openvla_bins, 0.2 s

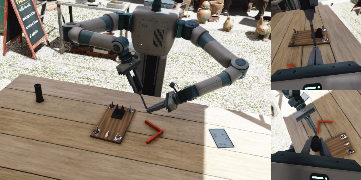R 14 -13 1392, 34 83 45, -70 54 -46, 33. L 80 116 1460, -82 39 43, 19 -52 83, 2. Base. Camera 982, 8 -84 -54

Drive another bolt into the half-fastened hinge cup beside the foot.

128 128 128 146 172 153 45 128 128 128 128 128 128 0 128 128 128
